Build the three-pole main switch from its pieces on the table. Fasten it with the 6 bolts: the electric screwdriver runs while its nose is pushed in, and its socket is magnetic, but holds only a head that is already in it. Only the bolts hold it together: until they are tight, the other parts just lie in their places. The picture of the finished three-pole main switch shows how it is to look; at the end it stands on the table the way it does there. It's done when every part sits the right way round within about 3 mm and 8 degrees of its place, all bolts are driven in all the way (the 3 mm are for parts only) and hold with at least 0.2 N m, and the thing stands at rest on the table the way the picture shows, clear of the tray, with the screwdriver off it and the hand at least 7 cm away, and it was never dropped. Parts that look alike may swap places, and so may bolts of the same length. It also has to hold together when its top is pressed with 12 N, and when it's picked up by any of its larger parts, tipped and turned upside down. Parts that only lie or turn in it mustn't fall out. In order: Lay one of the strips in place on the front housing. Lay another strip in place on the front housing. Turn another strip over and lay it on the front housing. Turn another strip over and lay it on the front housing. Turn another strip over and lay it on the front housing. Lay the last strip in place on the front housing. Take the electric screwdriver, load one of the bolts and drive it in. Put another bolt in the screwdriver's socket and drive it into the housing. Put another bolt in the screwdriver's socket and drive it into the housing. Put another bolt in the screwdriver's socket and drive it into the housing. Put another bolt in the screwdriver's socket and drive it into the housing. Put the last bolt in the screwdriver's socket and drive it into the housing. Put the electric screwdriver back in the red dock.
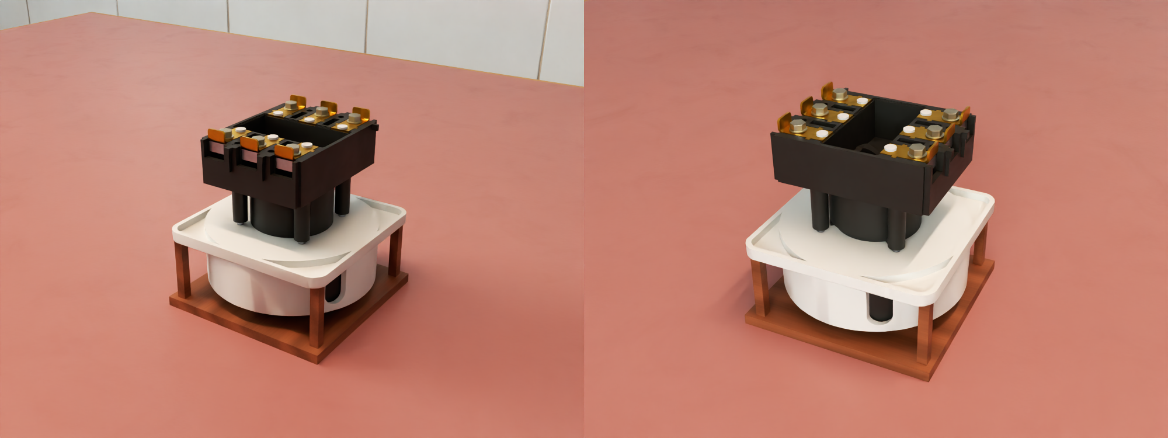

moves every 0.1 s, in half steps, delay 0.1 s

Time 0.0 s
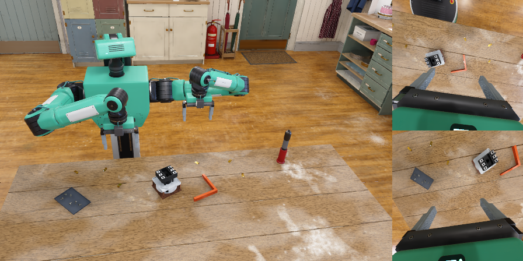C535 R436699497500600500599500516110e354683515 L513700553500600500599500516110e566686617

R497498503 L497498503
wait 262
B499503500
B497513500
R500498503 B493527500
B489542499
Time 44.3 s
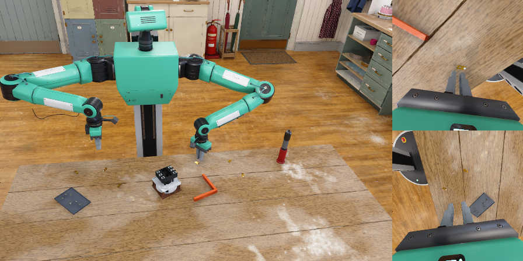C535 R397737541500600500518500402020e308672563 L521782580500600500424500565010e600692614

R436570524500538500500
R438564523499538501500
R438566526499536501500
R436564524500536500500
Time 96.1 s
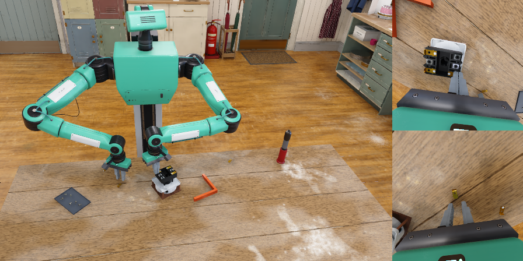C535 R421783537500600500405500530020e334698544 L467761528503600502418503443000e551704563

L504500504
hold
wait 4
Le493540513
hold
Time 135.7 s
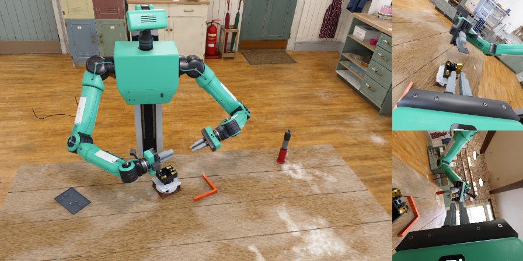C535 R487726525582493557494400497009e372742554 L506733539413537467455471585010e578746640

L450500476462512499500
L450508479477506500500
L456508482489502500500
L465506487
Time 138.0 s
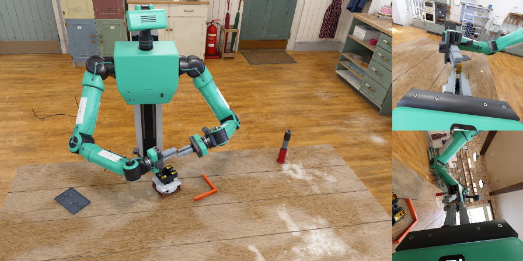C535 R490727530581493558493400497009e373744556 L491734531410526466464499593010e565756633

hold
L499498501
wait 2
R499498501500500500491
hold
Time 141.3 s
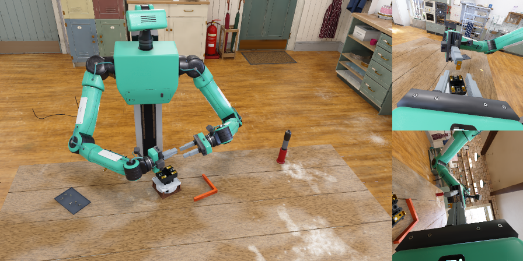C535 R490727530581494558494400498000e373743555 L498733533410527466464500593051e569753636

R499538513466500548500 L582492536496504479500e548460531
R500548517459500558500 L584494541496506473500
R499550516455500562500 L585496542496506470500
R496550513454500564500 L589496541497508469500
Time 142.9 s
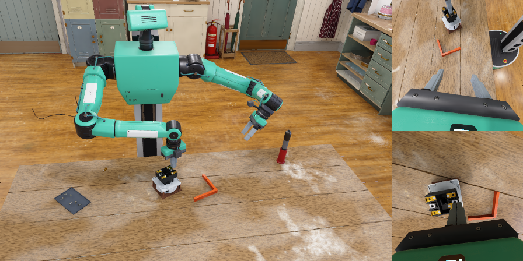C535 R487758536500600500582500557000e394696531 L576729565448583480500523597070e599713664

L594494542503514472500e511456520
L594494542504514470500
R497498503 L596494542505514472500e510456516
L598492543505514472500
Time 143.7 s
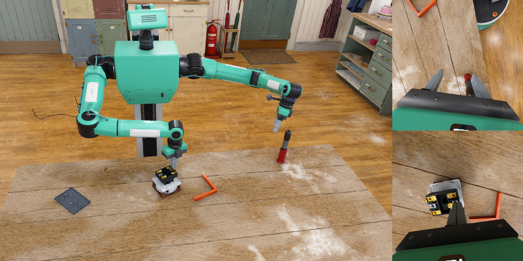C535 R487758536497600498582503557000e396695531 L617726582481598493527512596070e601699671

L574510534507512479500
L561516529506510483500
L545516522504508487500
L530514515504504490500
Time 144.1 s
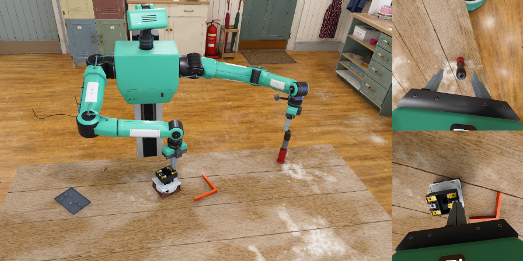C535 R487758536497600498582503557000e396695531 L633728589495600499537503593070e601698673

L516508510501502493500
L506504506
hold
hold
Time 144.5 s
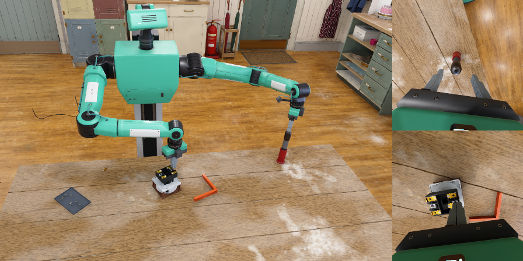C535 R487758536497600498582503557000e396695531 L638731591499600500540500592070e601699673

hold
hold
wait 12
R497502503
R499510501
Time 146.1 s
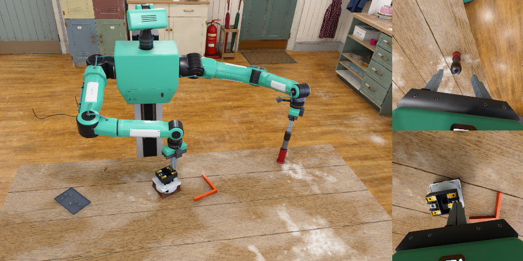C535 R487758536497600498582503557000e396695531 L638731591500600500539500592070e601699673

R499514501501498499500
R499516501
R497512500
R500508500
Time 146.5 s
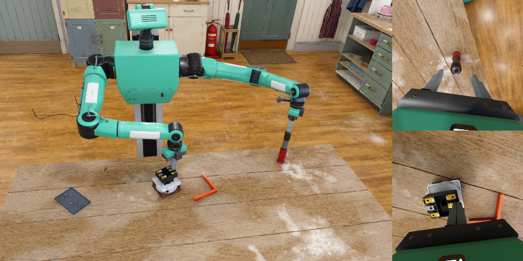C535 R487761536498600499581502558000e396697531 L638731591500600500539500592070e601699673

hold
R499504501
R497504503
R496502504
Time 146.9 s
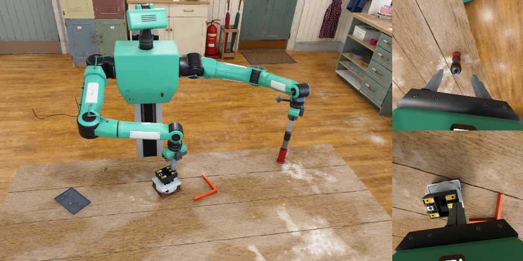C535 R487761536498600499581503558000e396697531 L638731591500600500539500592070e601698673

hold
R496502501
R496502499
R497502497
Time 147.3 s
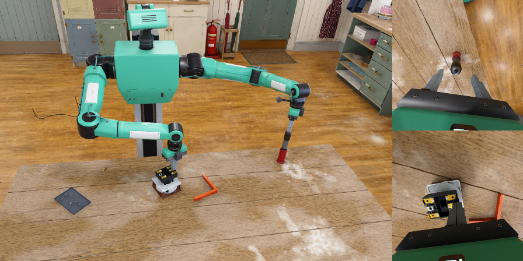C535 R487761536498600499581502558000e396697531 L638731591500600500539500592070e601698673

hold
R497504497
R496502499
hold
R497502500
R499504501
R500502503
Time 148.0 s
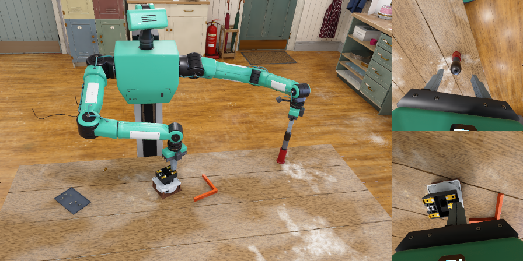C535 R487761536498600499581502558000e396697531 L638731591500600500539500592070e601698673

hold
R500502503
R499502504
R496502504
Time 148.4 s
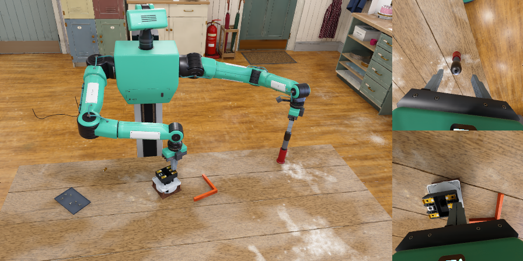C535 R487761536498600499582503558000e396697531 L638731591500600500539500592070e601698673

R494502503
hold
R494502500
R493502499
hold
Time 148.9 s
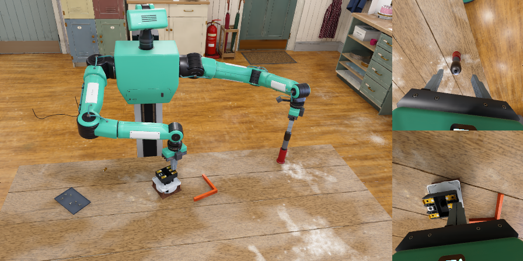C535 R487761536498600499581502558000e396697531 L638731591500600500539500592070e601699673

R494504497
hold
hold
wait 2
Re507462493
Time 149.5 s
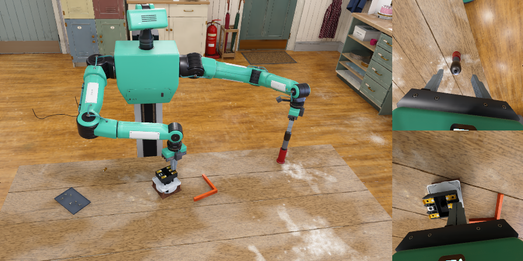C535 R487761536498600499581502558000e395697531 L638731591500600500539500592070e601698673

Le504490499
hold
hold
hold
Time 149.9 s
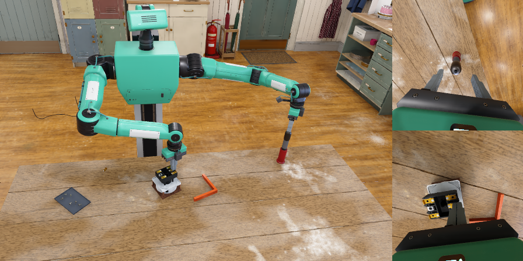C535 R487761536498600499581502558000e396692530 L638731591500600500539500592070e601698674

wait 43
R496502501
R497500503
R497500503500498500514
R497500503500498500508
hold
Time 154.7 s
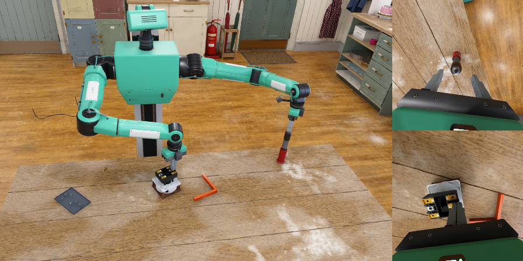C535 R487761536498600499581502558010e396692530 L638731591500600500539500592070e601698674

hold
R497490503
R494478503
R476470507499496499504
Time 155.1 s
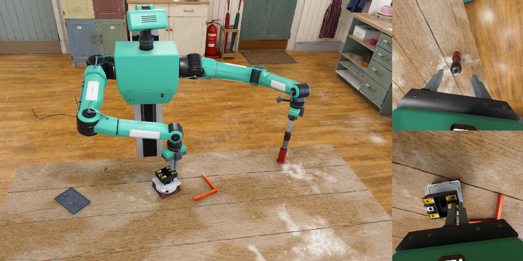C535 R487761536498600499581502559006e396692530 L638731591500600500539500592070e601698674

R449472514500488500500
R422486522500482500500
R405508527500480500500
R398524529500480500500
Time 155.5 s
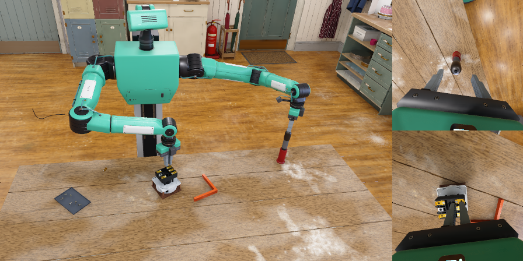C535 R478756538498600498576502564010e387688529 L638731591500600500539500592070e601698674

R397530527501480501500
R400528527501480501500
R401528529501482501500
R400528527500484500500
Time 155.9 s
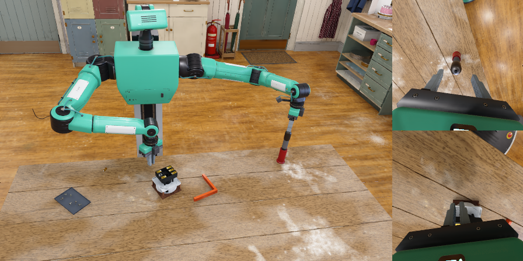C535 R457762544499600498566502575010e367690531 L638731591500600500539500592070e601698674

R398530526501486499500
R397530527501488499500
R395530526501492501500
R397530527500494500500
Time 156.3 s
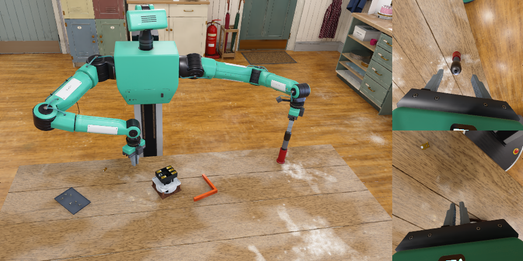C535 R435769550500600499558501582010e346691537 L638731591500600500539500592070e601698674

R397530530500496500500
R398530532501496499500
R407530529500496500500
R421530523500496500500
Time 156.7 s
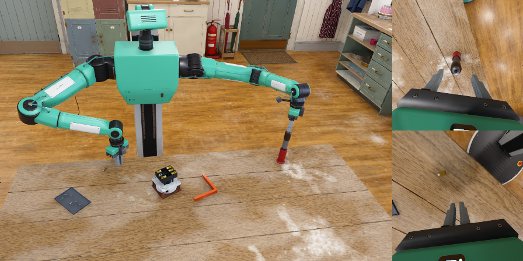C535 R414775555500600499554501584010e326692548 L638731591500600500539500592070e601698674

R434530519501496501500
R451526513500496500500
R468522510500496500500
R482514507
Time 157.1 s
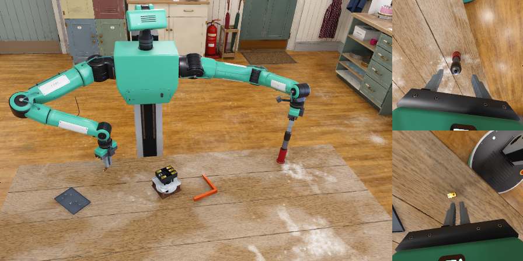C535 R400781559500600499552501585010e313692559 L638731591500600500539500592070e601698674

hold
hold
R499498501
hold
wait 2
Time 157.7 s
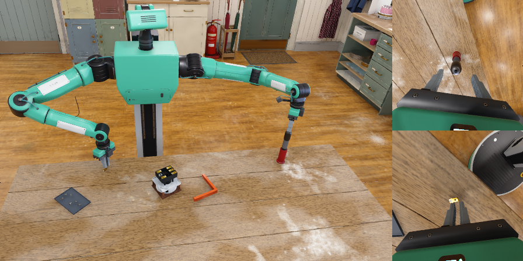C535 R398783560500600499551501586010e312693561 L638731591500600500539500592070e601698674

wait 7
R496504504500496500500
R494510506500492500500
R493514507501492499500
R493516507501494499500
R494516506500496500500
